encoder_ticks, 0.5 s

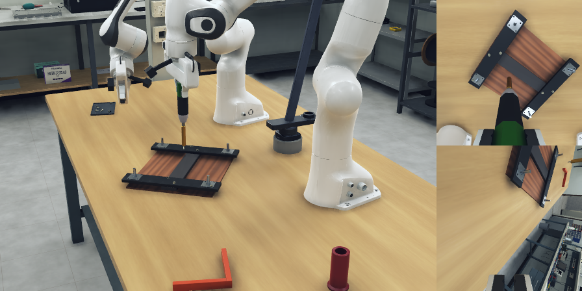R joints -52 9 37 147 67 52 -57, 490 -359 143, 21 75 -63, 14 62 78, 9. L joints 23 -16 16 143 5 51 35, 406 82 287, 2 -1 -100, 0 -100 1, 30. Camera 908 1616 789, -34 -86 -39, -93 38 -1
1456,2148,2468,3716,2808,2635,1399,9,2309,1867,2226,3673,2105,2630,2445,30

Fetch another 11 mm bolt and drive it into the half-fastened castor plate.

1441,2150,2438,3705,2732,2528,1010,10,2286,1750,2164,3846,2111,2581,2348,0
